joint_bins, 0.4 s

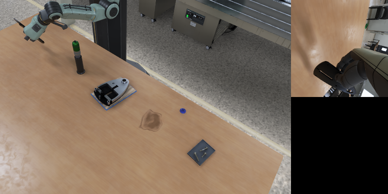R joints 86 13 100 -35 -80 -43, -37 -549 148, -83 3 -55, 23 -89 -40, 2, tips 21 52 146, 31 73 150, 8 74 150, -14 52 67. Torso joints 670. Base. Camera 1207 -788 998, -47 43 -77, 61 79 7

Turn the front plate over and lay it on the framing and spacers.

125 115 136 107 153 186 0 128 128 128 128 128 128 128 128 128 128 128 128 128 128 128 128
